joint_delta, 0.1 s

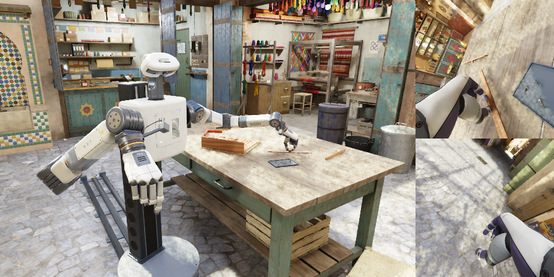R joints 58 65 -25 98 58 -95 30, 561 -460 252, 0 0 -100, 97 -26 0, 21, tips 15 22 125, 15 72 125, 7 43 75, -10 40 66, -21 39 59. L joints -22 67 35 86 43 -67 17, 402 744 52, -15 22 -96, -82 -58 -1, 6, tips 15 -31 124, 16 -59 125, 7 -45 63, -10 -43 56, -22 -42 51. Torso joints 584. Base. Camera 1076 -859 609, -61 74 -28, 77 64 -1

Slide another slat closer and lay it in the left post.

R500500500500500500500499t500500500i500500500m500500500r500500500l500500500 L500500500500500500500494t502489497i502511497m500500500r500500500l501501500 B500500500
